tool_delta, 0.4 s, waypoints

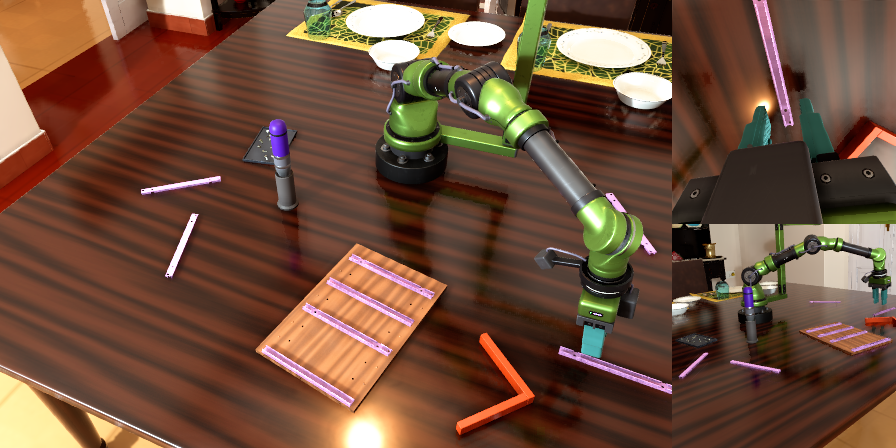R 375 755 536, 13 99 -7, -49 0 -87, 34. Camera 819, -3 68 74, 100 4 0

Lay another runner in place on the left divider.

R503499502500501496500
